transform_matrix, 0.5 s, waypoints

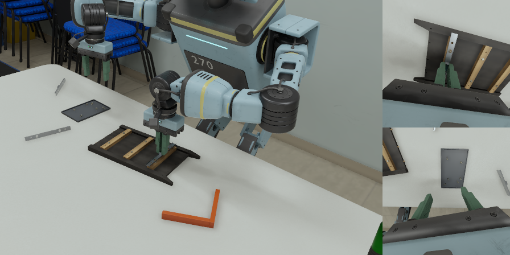R 393 -298 903, -1 0 -100, 26 -97 -1, 70. L 463 85 806, 1 -1 -100, 18 -98 1, 7. Base. Camera 1208 744 1461, -69 -52 -50, -63 77 8
right matrix: 0.965 0.262 -0.006 0.393 0.262 -0.965 0.004 -0.298 -0.005 -0.006 -1.000 0.903; gripper: 0.070
left matrix: 0.984 0.176 0.006 0.463 0.176 -0.984 -0.006 0.085 0.005 0.007 -1.000 0.806; gripper: 0.007
base: 0.000 0.000 0.000

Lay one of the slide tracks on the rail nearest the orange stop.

left matrix: 0.984 0.176 0.006 0.463 0.176 -0.984 -0.006 0.085 0.004 0.007 -1.000 0.800; gripper: 0.006
